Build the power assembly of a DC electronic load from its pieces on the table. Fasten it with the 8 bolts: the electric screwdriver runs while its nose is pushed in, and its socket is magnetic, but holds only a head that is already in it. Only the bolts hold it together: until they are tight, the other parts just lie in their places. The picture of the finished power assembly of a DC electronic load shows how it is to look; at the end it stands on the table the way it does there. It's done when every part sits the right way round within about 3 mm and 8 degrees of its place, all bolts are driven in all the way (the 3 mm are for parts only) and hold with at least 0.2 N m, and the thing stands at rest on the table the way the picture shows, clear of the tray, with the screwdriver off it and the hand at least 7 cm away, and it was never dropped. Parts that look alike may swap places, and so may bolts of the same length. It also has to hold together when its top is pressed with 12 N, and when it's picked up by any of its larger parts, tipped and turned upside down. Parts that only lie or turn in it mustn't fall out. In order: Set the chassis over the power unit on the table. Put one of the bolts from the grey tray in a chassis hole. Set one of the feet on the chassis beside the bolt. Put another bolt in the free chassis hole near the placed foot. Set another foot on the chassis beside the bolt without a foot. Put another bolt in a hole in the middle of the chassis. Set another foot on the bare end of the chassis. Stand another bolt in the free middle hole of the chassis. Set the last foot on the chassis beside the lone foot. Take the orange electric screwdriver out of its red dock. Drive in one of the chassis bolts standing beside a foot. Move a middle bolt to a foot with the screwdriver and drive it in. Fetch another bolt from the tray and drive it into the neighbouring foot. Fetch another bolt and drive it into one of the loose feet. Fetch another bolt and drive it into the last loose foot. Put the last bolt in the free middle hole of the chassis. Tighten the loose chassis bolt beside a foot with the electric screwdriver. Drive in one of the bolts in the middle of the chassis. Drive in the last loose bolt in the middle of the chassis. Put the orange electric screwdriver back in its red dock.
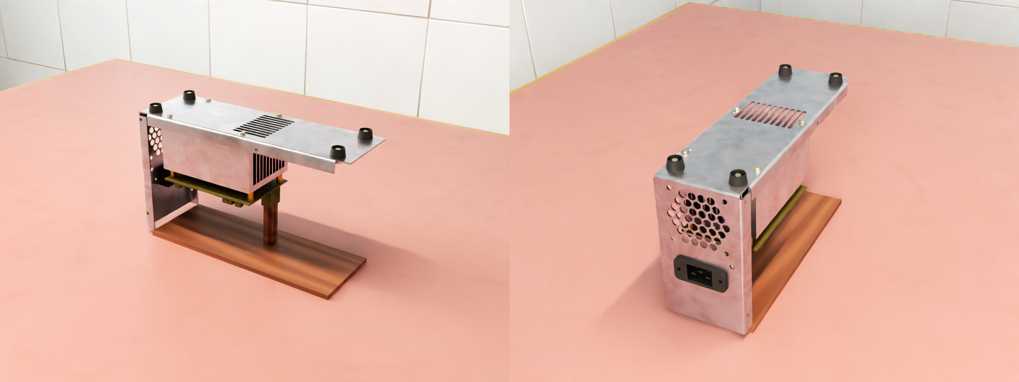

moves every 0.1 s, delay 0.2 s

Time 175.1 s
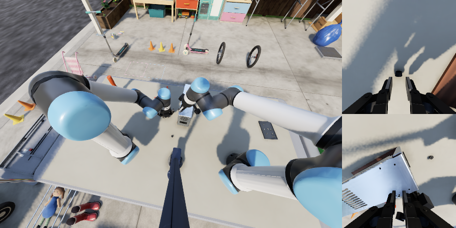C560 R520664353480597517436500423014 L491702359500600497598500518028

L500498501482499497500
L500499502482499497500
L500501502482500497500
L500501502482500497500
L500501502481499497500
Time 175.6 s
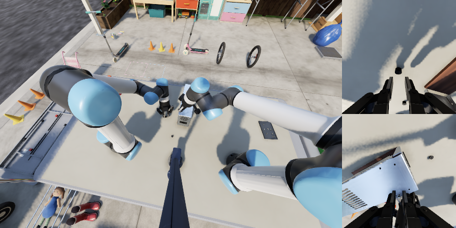C560 R520664353480597517436500423014 L491700359507593465598500518025

L500501502481500496500
L499502502482500496500
L499502502483500497500
L500501502484500498500
L500501501485500498500
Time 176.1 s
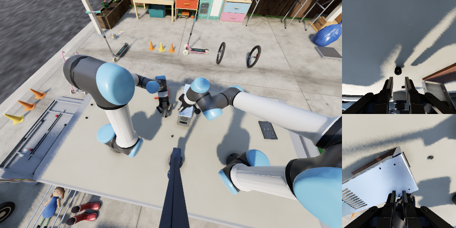C560 R520664353480597517436500423014 L491701360513576436598499519025

L500501501487500498500
L500502501490500498500
L499503501493500499500
L499505501
L500506500498500500500
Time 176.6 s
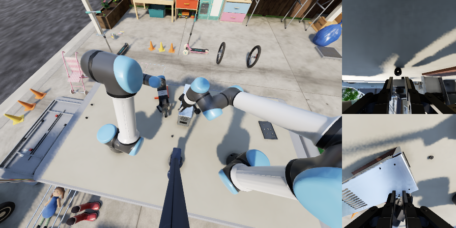C560 R520664353480597517436500423014 L491702361515559421598500519025

L500506499
L500505500
hold
hold
hold
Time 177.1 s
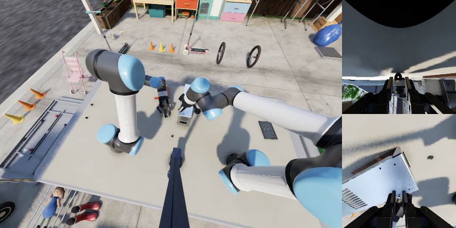C560 R520664353480597517436500423014 L491704361515557419598501519025

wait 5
L500500500500500500475
hold
hold
hold
hold
